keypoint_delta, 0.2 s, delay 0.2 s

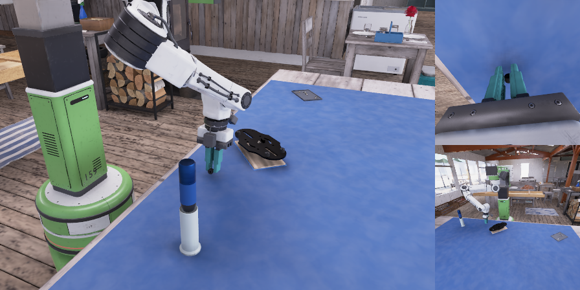R -11 526 881, -6 99 -12, 90 1 -43, 15. Base. Camera 557, 0 46 89, 100 0 0

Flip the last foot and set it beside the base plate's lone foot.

R517460518533497564526497571 B500500500
